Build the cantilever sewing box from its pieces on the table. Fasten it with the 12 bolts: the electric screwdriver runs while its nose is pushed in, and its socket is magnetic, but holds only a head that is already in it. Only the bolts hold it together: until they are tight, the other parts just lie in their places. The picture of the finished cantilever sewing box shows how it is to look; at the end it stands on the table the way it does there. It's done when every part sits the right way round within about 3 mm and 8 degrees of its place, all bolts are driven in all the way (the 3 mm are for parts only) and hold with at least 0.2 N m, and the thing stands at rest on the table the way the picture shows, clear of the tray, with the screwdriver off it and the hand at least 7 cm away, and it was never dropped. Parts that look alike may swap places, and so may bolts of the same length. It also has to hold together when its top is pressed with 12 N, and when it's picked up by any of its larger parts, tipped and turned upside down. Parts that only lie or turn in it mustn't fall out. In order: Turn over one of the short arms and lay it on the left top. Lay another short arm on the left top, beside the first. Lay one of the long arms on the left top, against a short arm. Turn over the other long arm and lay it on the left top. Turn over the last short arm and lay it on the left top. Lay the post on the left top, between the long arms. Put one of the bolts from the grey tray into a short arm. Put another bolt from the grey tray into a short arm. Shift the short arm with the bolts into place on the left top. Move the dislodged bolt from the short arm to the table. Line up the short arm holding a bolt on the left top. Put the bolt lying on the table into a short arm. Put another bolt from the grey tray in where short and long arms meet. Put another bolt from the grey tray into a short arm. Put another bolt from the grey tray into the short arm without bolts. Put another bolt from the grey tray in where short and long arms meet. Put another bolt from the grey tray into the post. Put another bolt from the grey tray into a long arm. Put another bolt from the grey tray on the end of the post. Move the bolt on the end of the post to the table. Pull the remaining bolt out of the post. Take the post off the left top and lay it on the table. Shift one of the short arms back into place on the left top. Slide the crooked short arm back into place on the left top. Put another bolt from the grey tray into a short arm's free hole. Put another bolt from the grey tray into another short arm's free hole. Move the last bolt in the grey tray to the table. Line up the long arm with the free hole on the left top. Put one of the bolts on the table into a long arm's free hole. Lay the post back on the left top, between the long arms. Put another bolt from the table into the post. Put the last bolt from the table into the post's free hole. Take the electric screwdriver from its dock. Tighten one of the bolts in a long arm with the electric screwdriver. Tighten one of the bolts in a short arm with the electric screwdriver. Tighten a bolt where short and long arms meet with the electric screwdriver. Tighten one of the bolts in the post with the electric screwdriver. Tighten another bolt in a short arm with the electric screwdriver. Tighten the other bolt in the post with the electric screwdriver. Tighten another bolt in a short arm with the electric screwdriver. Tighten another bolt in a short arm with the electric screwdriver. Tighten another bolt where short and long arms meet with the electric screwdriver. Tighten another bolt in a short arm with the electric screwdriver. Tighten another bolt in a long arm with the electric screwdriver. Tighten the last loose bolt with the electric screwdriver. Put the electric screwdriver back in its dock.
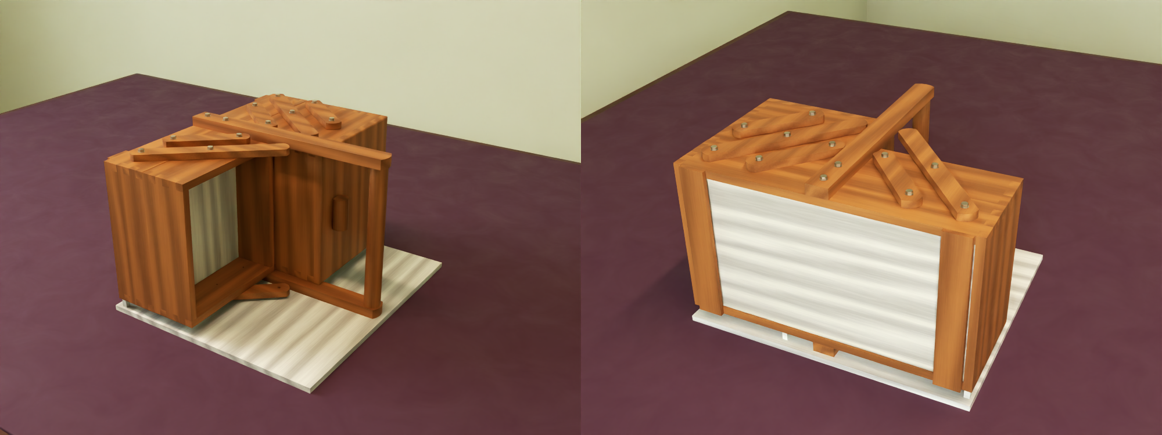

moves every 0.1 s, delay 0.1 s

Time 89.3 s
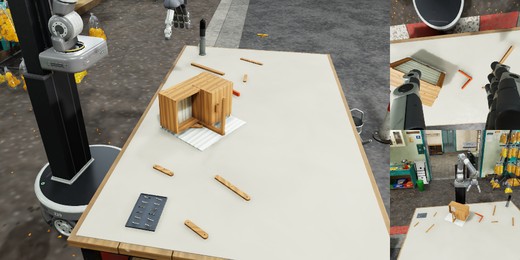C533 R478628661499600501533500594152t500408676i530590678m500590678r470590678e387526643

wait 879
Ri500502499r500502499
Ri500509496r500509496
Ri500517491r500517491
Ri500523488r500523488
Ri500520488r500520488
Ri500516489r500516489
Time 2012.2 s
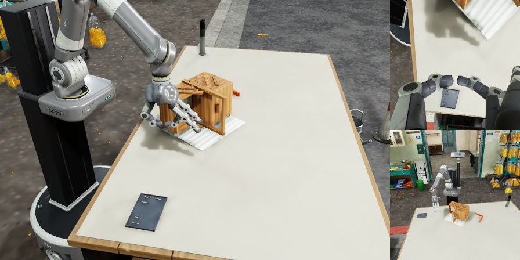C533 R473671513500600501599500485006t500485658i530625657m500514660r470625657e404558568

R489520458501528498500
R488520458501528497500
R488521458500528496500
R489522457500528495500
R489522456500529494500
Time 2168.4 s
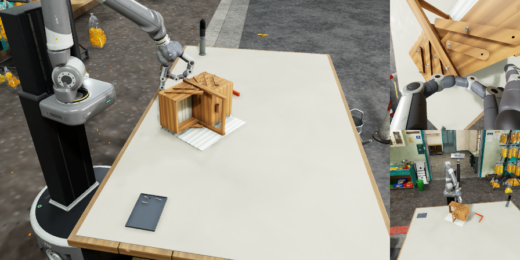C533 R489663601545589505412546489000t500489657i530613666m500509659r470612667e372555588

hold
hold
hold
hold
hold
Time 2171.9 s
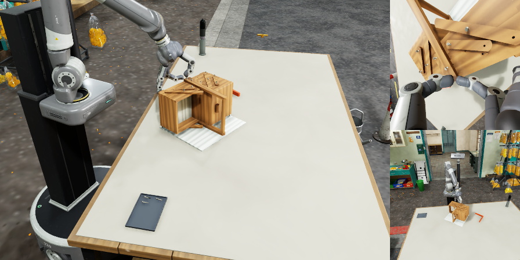C533 R489663601546589505412546489004t500485657i530624657m500512660r470624657e372555588

hold
hold
hold
hold
hold
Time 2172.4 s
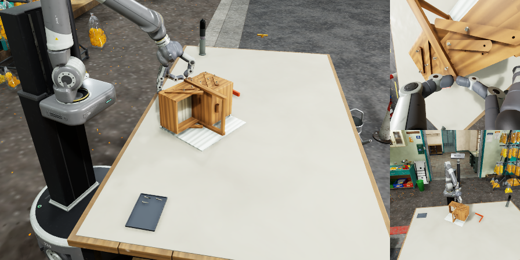C533 R489663601546589505412546489004t500485658i530624657m500512660r470624657e372555588

hold
hold
hold
hold
hold
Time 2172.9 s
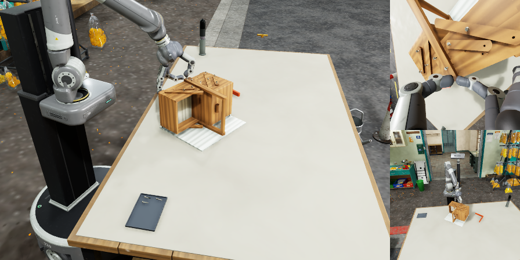C533 R489663601546589505412546489004t500485658i530624657m500512660r470624657e372555588

hold
hold
hold
hold
hold
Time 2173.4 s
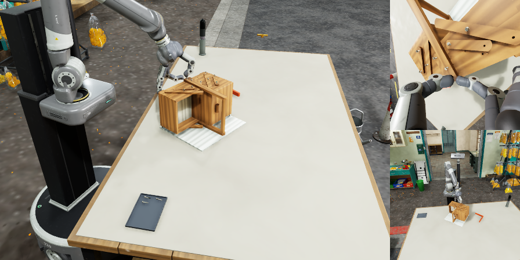C533 R489663601546589505412546489004t500485657i530624657m500512660r470624657e372555588

hold
hold
hold
hold
Rt500500501
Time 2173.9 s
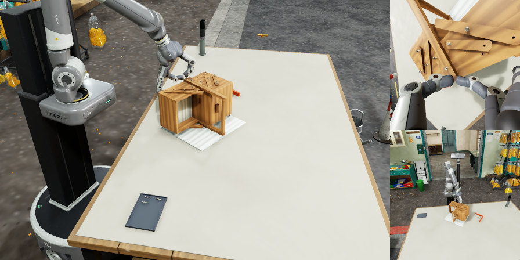C533 R489663601546589505412546489004t500485657i530624657m500512660r470624657e372555588

hold
hold
hold
hold
hold
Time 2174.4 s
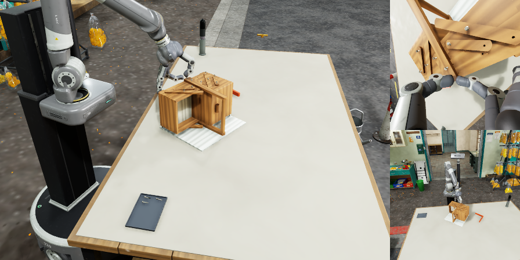C533 R489663601546589505412546489003t500486658i530624657m500512660r470624657e372555588

hold
hold
hold
Rt500499500
hold
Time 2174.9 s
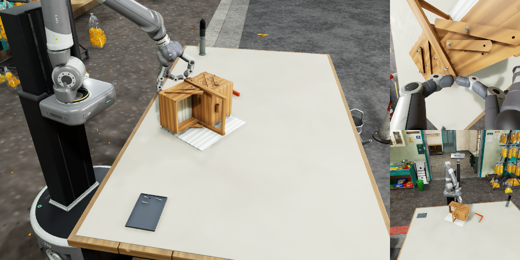C533 R489663601546589505412546489004t500486658i530624657m500512660r470624657e372555588

hold
hold
hold
hold
hold
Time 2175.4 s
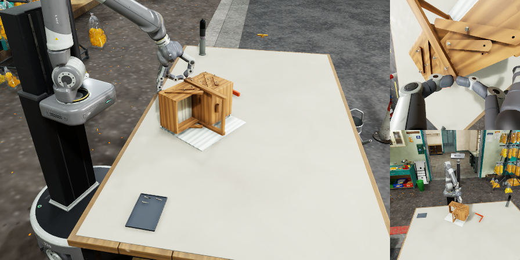C533 R489663601546589505412546489004t500485658i530624657m500512660r470624657e372555588

hold
hold
hold
hold
hold
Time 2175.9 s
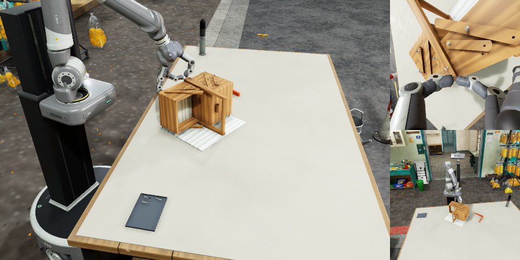C533 R489663601546589505412546489004t500485658i530624657m500512660r470624657e372555588

hold
hold
hold
Rt500501500
hold
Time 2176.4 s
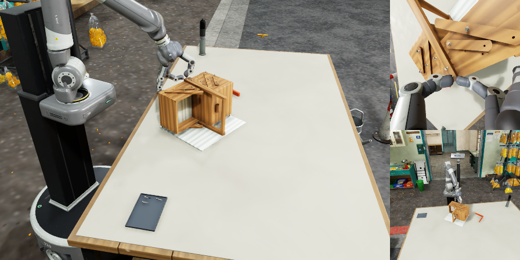C533 R489663601546589505412546489004t500485658i530624657m500512660r470624657e372555588

hold
hold
Rt500499500
hold
hold
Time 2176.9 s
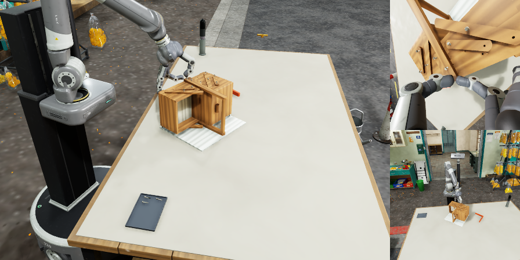C533 R489663601546589505412546489003t500486658i530624657m500512660r470624657e372555588

hold
hold
hold
Rt500500501
hold
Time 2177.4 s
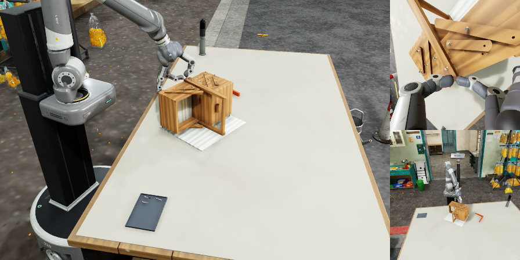C533 R489663601546589505412546489004t500485658i530624657m500512660r470624657e372555588

hold
hold
hold
hold
hold
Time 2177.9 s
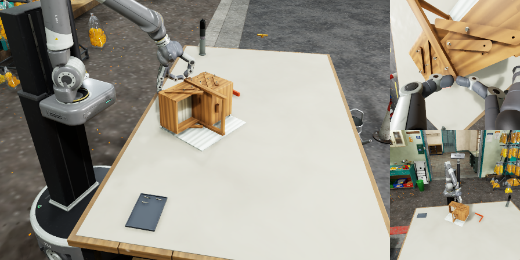C533 R489663601546589505412546489004t500485658i530624657m500512660r470624657e372555588

hold
hold
hold
hold
hold
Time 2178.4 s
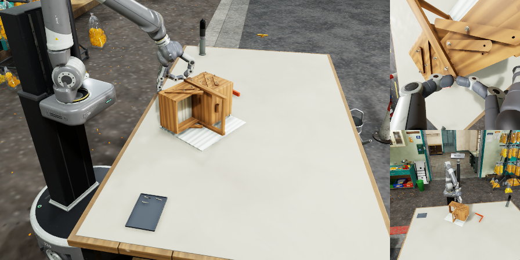C533 R489663601546589505412546489004t500485658i530624657m500512660r470624657e372555588

hold
hold
hold
hold
hold
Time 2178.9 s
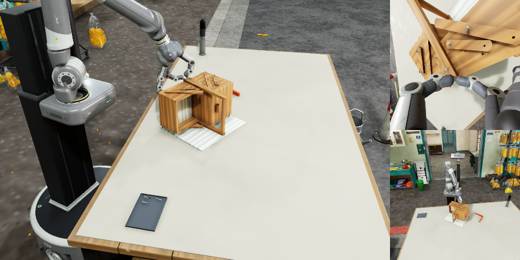C533 R489663601546589505412546489004t500485658i530624657m500512660r470624657e372555588

hold
hold
hold
hold
hold
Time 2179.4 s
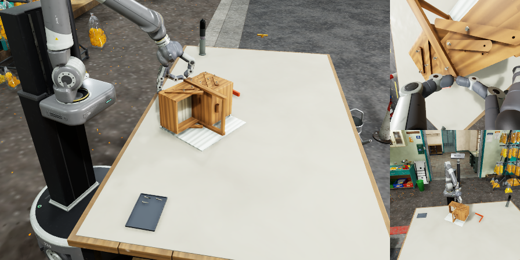C533 R489663601546589505412546489004t500485658i530624657m500512660r470624657e372555588

hold
hold
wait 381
R500497500
R500492500
R500486499
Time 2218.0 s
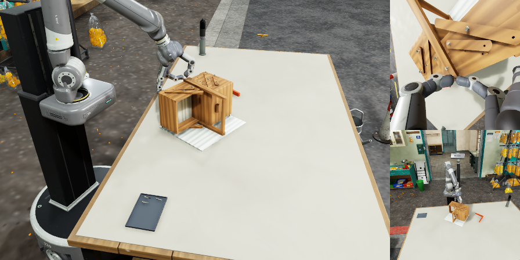C533 R490663601546589505412546489004t500485658i530624657m500512660r470624657e372555588

R500478499
R500473500500498501500
R500471501500495502500
R500475500499491503500t500499500m500501500
R501483500499485505500
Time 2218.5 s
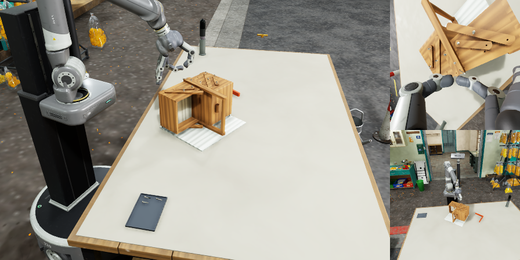C533 R490650601544589506412545486004t500485658i530624657m500512660r470624657e367555587

R501491500498479507500
R502497499497474508500
R502500500496472508500t500500499
R502502500496471507500
R501503500495470507500
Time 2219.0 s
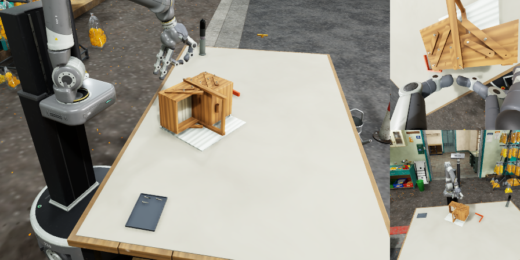C533 R490645601528595517421532448006t500484658i530624657m500513660r470624657e375555587

R501503500493470507500
R501504501492471506500
R501504502492471505500
R501503502492471504500
R500503501492471502500
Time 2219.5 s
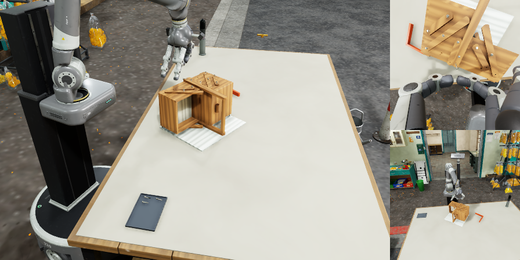C533 R490647602507599513460515409005t500485658i530624657m500513660r470624657e389557589

R500503502492470501500
R500502502493470501500
R500503502495470500500
R500504501497470499500
R499503500498470499500
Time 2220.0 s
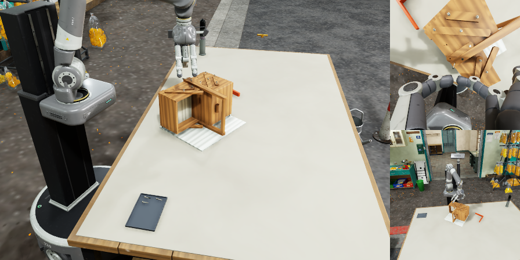C533 R491649603500600501517501402005t500485658i530624657m500513660r470624657e394558591

R500503500499470500500
R500503500500470500500
R500503500500470500500
R499503501500470500500
R499503501500469500500
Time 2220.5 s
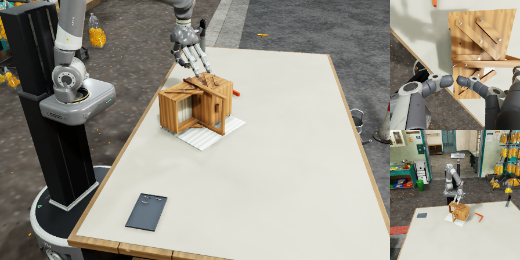C533 R491650603501600500570499428005t500485658i530624657m500513660r470624657e395558591

R499503500500469500500
R499502501499470500500
R499502501498470500500
R499503501498470500500
R500503501497470500500
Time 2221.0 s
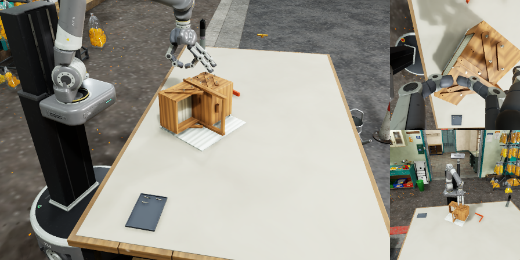C533 R490652604501600499598499480005t500485658i530624657m500513660r470624657e395558590

R500503501496470499500
R500503501496470498500
R499503501496470498500
R499504500496470497500
R499504501496470496500
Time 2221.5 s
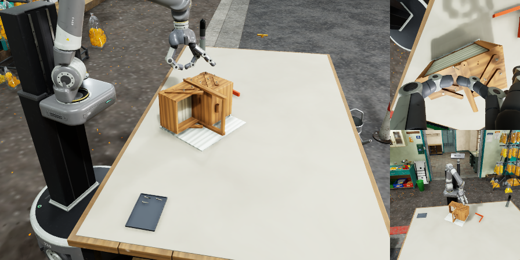C533 R490654605505600493592498539005t500485658i530624657m500513660r470624657e393557590

R498504501497470496500
R498504501497470496500
R499506500498470496500
R498507500499471496500
R498508499499474496500
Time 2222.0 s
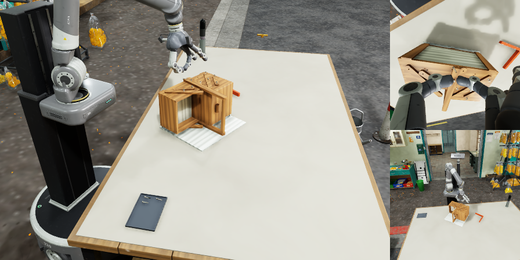C533 R489657606517598494554496584005t500485658i530624657m500513660r470624657e386556590

R499509499499479496500
R499509500500486497500
R499507500500492498500
R500504500500496499500
hold
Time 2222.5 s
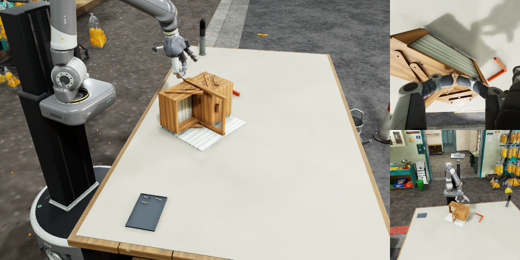C533 R488661606524597500521495598005t500485658i530624657m500513660r470624657e382555589

hold
hold
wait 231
R500501500
R500505500500496500500
R500509501500492500500
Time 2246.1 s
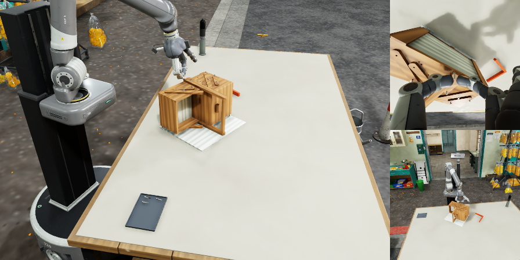C533 R488662606524597500519495598005t500485658i530624657m500513660r470624657e383555589

R500508500500494500500
hold
hold
hold
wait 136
R499501500500499500500
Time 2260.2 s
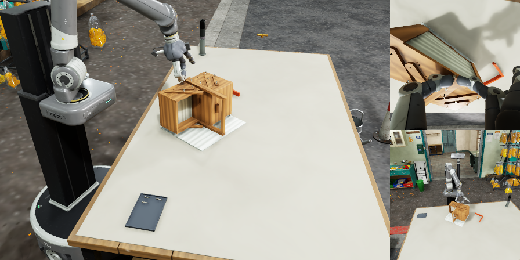C533 R488665606524597502512495599005t500485658i530624657m500513660r470624657e384556589

R499502500500498500500
R500502500500498500500
R500502499500498500500
hold
hold
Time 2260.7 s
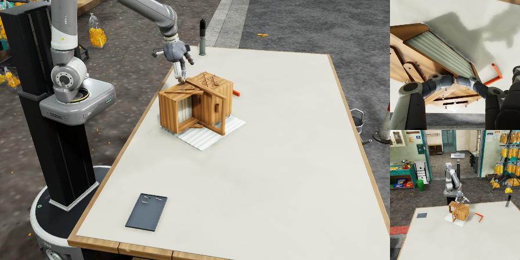C533 R488666606524597503509495599005t500485658i530624657m500513660r470624657e384556589

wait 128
Rm500499500
Rt500505500m500495500
hold
Rm500495500
Rt500499500m500499499
Rt500500499i500497503m500498498r500497503
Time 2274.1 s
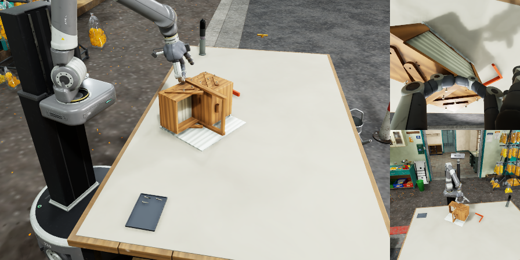C533 R488666606524597503509495599000t500488658i530624657m500510661r470624657e384556589

Ri500496504m500498498r500496504
Ri500495504m500497499r500495505
Rt500501500i500494505r500494505
R500499500i500495504r500497502
R500497500r500499500
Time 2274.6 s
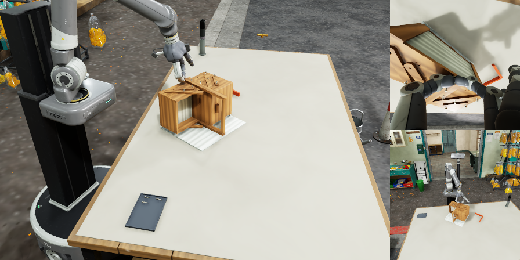C533 R488666606524597503509495599000t500487658i530619662m500509660r470618663e384556589

R500496500i500498502r500499501
R500495500r500498501
R500493500
R500491500i500501499r500498501
R500493500
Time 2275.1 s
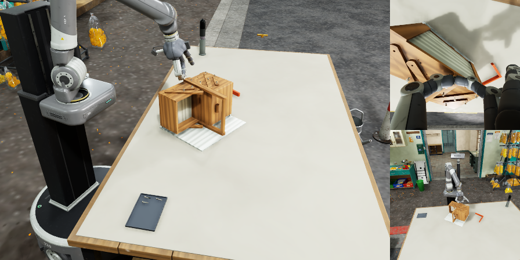C533 R488663606524597503509495599000t500487658i530616664m500509661r470615664e383555589

R500497500
Ri500499500
Ri500498501
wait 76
R500499500
R501498499
R502496497500501500500
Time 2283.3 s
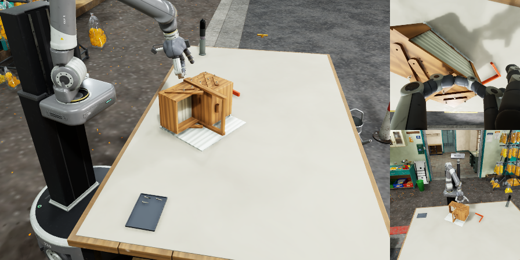C533 R488661606524597503509495599000t500487658i530615664m500509661r470615664e382555589

R504494492501503501500
R508492484501506501500
R513491476500509500500
R516491469501512500500
R519492462501514500500
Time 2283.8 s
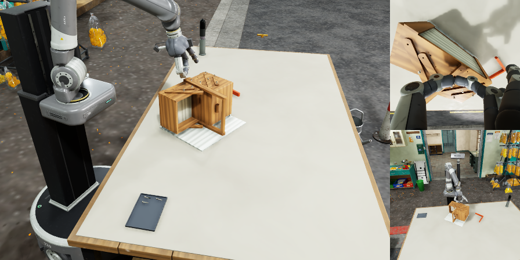C533 R492658599523597501518494598000t500487658i530615664m500509661r470615664e384556588

R522496458501515500500
R523499457501516500500
R522501457501516500500
R522502456500515499500
R524503455500515499500
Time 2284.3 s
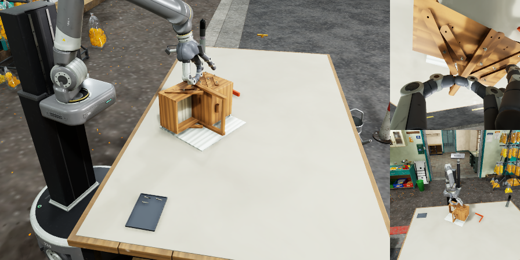C533 R504656576522597497546492589000t500487658i530615664m500509661r470615664e394558585

R524503456501516499500e526509486
R523503457501516499500
R522502457501516499500
R521502458500515499500
R519508461500514498500
